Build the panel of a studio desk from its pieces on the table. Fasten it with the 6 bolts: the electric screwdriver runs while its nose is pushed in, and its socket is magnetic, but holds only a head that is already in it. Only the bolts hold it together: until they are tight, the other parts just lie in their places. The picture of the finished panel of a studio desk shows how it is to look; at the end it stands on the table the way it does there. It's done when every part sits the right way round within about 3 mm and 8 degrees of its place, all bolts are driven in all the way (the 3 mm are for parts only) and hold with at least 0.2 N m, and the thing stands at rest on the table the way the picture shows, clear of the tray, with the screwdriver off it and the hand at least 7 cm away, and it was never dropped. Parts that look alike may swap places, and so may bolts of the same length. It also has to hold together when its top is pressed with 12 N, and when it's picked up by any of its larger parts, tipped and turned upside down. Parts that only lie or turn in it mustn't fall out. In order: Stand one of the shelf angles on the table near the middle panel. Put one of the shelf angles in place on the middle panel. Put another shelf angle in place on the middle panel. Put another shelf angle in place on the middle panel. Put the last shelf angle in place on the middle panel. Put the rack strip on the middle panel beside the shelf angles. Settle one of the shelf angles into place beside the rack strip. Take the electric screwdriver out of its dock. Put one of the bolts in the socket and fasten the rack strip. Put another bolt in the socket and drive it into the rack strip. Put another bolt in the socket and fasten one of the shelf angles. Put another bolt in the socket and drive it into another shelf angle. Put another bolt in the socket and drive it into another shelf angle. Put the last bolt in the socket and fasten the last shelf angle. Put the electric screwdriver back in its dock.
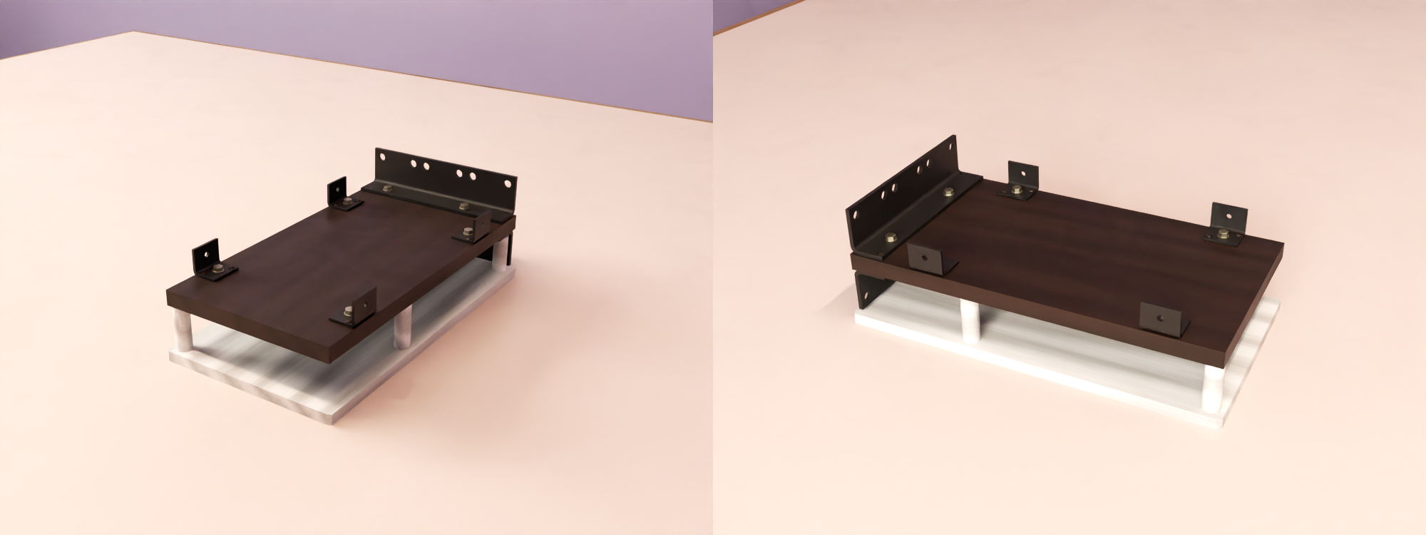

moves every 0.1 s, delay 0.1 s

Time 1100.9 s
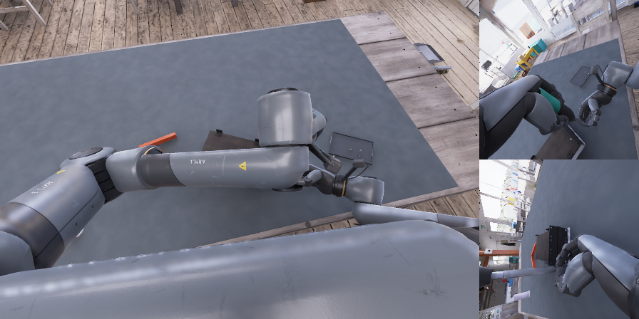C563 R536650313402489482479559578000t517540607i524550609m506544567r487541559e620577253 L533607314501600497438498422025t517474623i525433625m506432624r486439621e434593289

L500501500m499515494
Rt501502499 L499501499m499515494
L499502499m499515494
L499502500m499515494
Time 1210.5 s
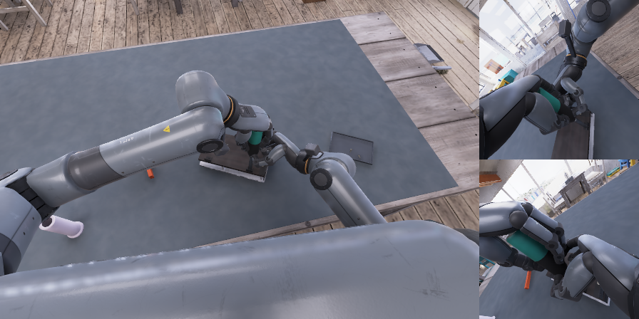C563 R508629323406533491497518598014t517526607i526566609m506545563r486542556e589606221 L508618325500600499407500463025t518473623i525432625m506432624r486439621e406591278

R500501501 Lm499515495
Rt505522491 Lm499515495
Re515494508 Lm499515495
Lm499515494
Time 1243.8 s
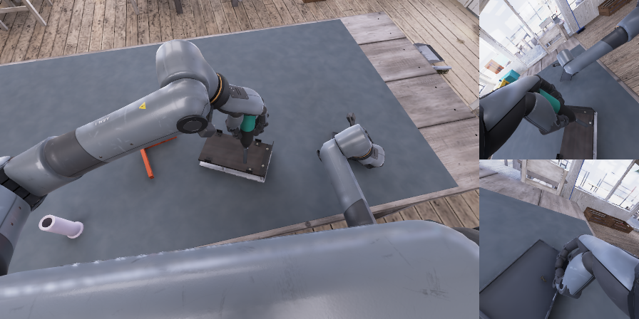C563 R605669340505597525599499483000t517537607i524552609m506545563r486543557e573616242 L503605326500600498407499463025t517473624i525433625m506431625r486439621e403585280

Lm499515494
Lm499515494
Lm499515494
Lm499515494
R500499500 Lm499515494
R500492500 Lm499515494
R498484499501499501500 Lm499515494
R492480496504495504500 Lm499515494
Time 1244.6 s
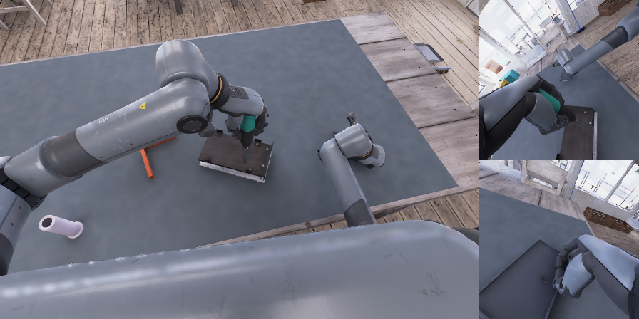C563 R604667339505597525599499483000t517537608i524552609m506545563r486543557e573616241 L503605325500600498407499463025t517473624i525433625m506431625r486439621e403585280

R485479492508490507500 Lm499515494
R477480488512485510500 Lm499515494
R471482486514482513500e503489451 Lm499515494
R469484485515481514500 Lm499515494
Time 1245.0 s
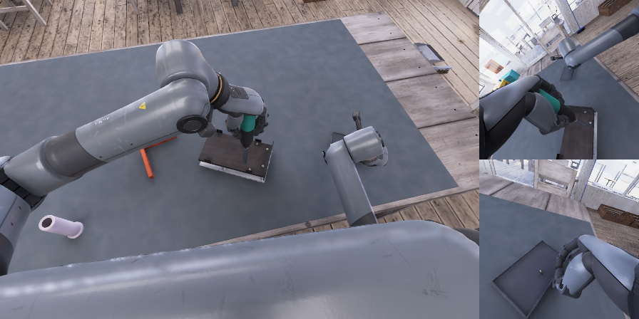C563 R596658336488592538599513502000t517537608i524552609m506545563r486543557e573614225 L503605326500600498407499463025t517473624i525433625m506431625r486439621e403585280

R468485486516480515500 Lm499515494
R468487486515480516500i500496498 Lm499515494
R468489486513480517500e517475464 Lm499515493
R468491486511480519500 Lm499515493
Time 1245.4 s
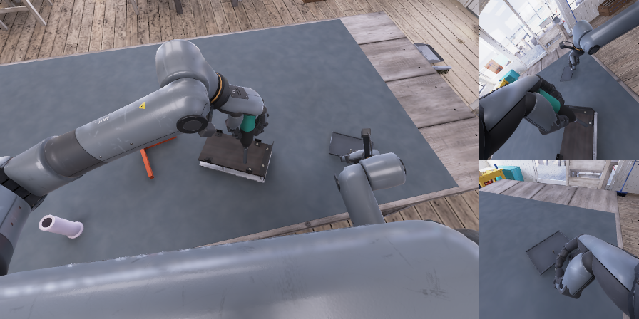C563 R581651330456576548589530535000t518537608i524552609m506545563r486543557e576605207 L503605326500600498407499463025t517473624i525433625m506431625r486439621e403585280

R468493486510479520500 L503498499500498500500m499515494
R468495487509479520500 L516496497500492500500m499515494
R468497488507480521500 L528493495500487500500m499515494
R471499490505481520500 L534492494500484500500m499515494
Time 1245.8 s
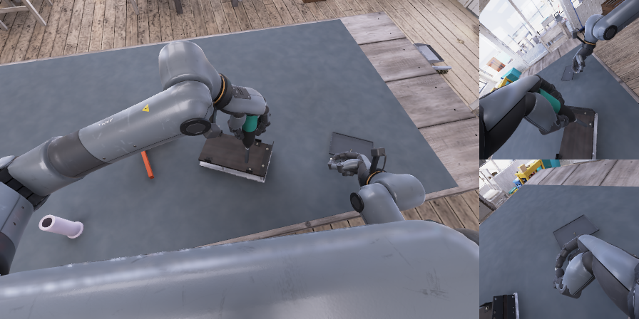C563 R566647324424552539563545564000t518537608i524552609m506545563r486543557e593592202 L507605325500600498410499456025t517474624i525433625m506432624r486439621e409587283

R475502491503482519500 L535493494501483500500m499515494
R478504491501484516500 L533494494501484500500m499515494
R483505493500488513500e539472541 L526494496500487499500m499515494
R485505494499490511500e513496524 L522494496500489499500m499515494
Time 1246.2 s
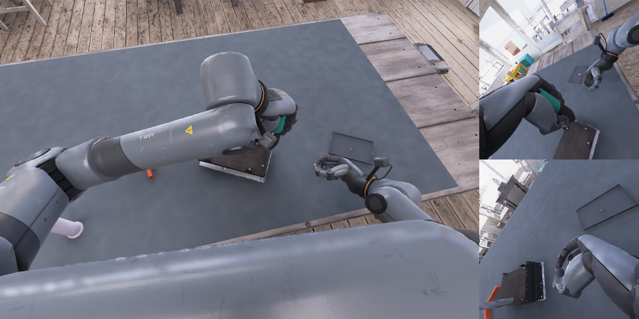C563 R554647319406528519532554578000t518537608i524552609m506545563r486543557e614578217 L521602322500600498423499436025t517474624i525433625m506432624r486439621e422590288

R482503494499488511500 L522494495500489500500m499515494
R474505493499484515500 L523497493500489500500m499515494
R469507492499482519500 L522501491501490500500m499515494
R470506493499483518500 L514506491m499515494
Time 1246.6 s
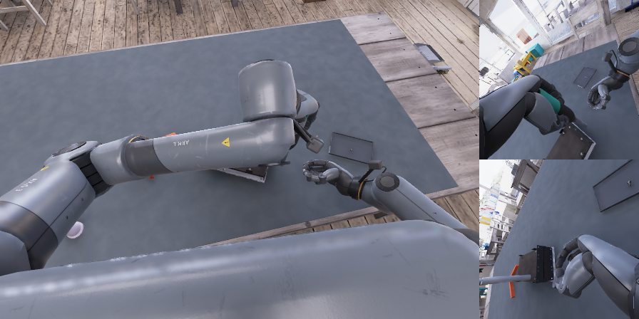C563 R544649316400507500504559580000t518537608i524552609m506545563r486543557e608590221 L531601319501600498435499424025t517474624i525433625m506432624r486439621e434590292

R475504494499485515500 L505508492m499515494
R485501496499491509500 L499505495500500499500m499515494
Lm499515494
Lm499515494
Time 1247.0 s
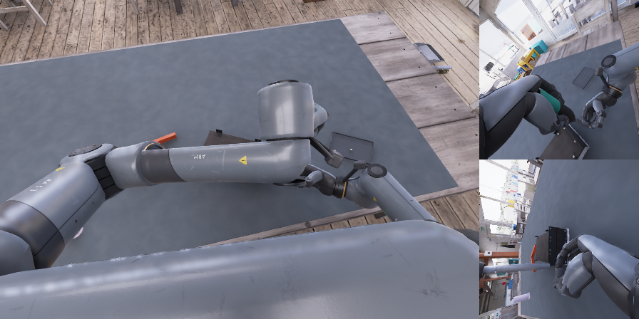C563 R536650313402489483480559579000t518537608i524552609m506545563r486543557e603597225 L533604316501600499438500422025t517474624i525433625m506432624r486439621e435592290

R501501500500499499500 Lm499515494
R500501500t501505497i500497498 Lm499515494
Lm499515494
Lm499515494
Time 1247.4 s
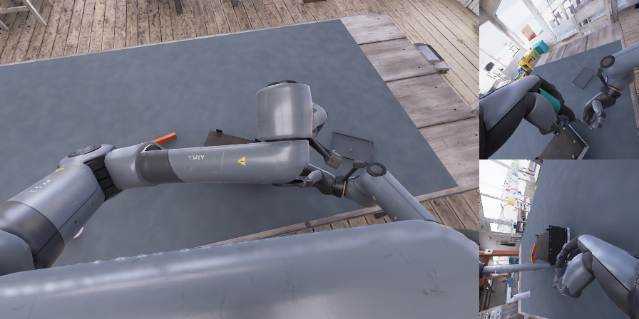C563 R536650313402489482479559578000t518537607i524552609m506545563r486543557e603597226 L533604316501600499437500422025t517474624i525433625m506432624r486439621e434592290

Rt500503499i500496498 Lm499515494
Ri500497499m500500501r500500501 Lm499515494
Rm500500502 Lm499515494
Rr500499502 Lm499515494
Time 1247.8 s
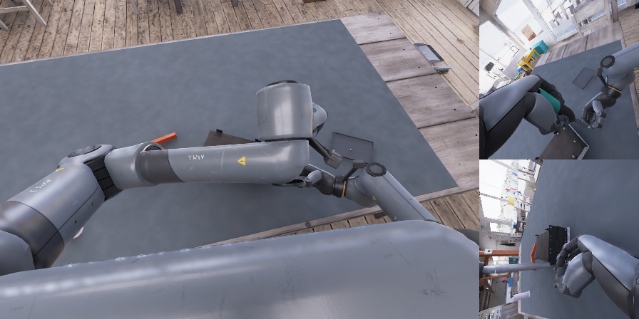C563 R536650313402489482480559578000t517539607i524551608m506545564r486543557e603597226 L533604316501600499437500422025t517474624i525433625m506432624r486439621e435592290

Rt501503499i500497498 Lm499515494
Rm500500501 Lm499515494
Lm499515494
Lm499515494
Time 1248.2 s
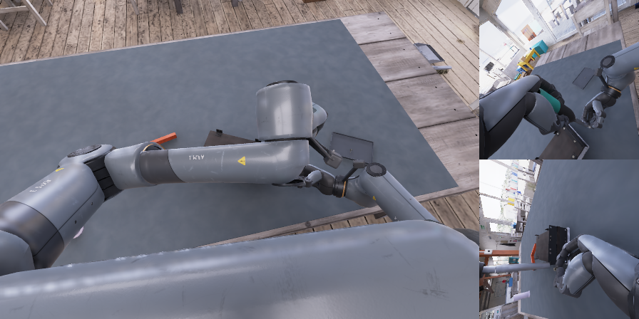C563 R536650313402489482480559578000t517539607i524551608m506545566r487542559e603597226 L533604316501600499437500422025t517474624i525433625m506432624r486439621e435592290

Lm499515494
Lm499515494
Lm499515494
Lm499515494
Lm499515494
Lm499515494
Lm499515494
Lm499515494
Lm499515494
Lm499515494
Lm499515494
Lm499515494
Lm499515494
Lm499515494
Lm499515494
Lm499515494
Lm499515494
Lm499515494
Lm499515494
Lm499515494
Lm499515494
Lm499515494
Lm499515494
Lm499515494
Lm499515494
Rt502503499 Lm499515494
Lm499515494
L500499499t505462484m499515494
L500500498m499515494
L500501497m499515494
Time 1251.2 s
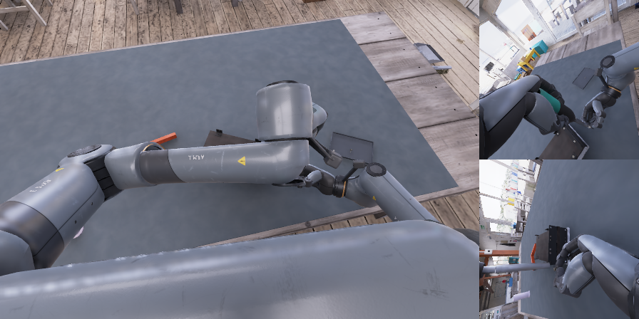C563 R536650313402489482480559578000t517539607i524551609m506545566r487542559e603597226 L533604316501600499437500422025t517474624i525433625m506432624r486439621e435592290

L501501497m499515494
L501501497m499515494
L500501496m499515494
R500499500 L500501496m499515494
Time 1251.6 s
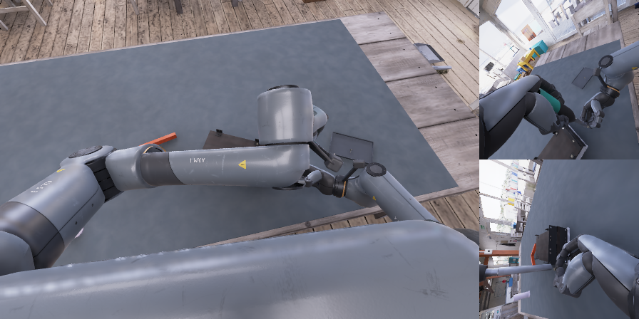C563 R536650313402489482480559578000t517539607i524551609m506545566r487542559e603597226 L534605315501600499437500422025t517474624i525433625m506432624r486439621e435592290

L500501498m499515494
L500501499m499515494
L500501499m499515494
L500501500m499515494
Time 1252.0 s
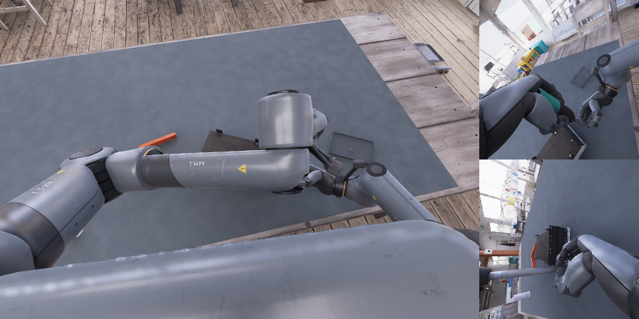C563 R536650313402489482480559578000t517539607i524551609m506545566r487542559e603597226 L534606314501600499437500422025t517474624i525433625m506432624r486439621e435593289

L499501500m499515494
L499501499m499515494
Lm499515494
L500501499m499515494
